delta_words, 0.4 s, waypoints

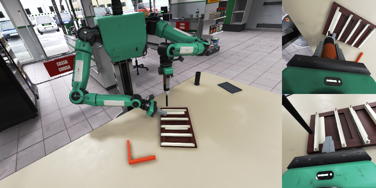R 90 621 682, 85 53 -10, -11 0 -99, 0. L 110 425 725, 0 100 -1, 10 -1 -99, 36. Base. Camera 643, -6 55 83, 99 11 0

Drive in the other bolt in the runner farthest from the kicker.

R left 9 down 24 tipleft 4 L right 99 up 4 near 11 tipaway 0 close 10 B500500500
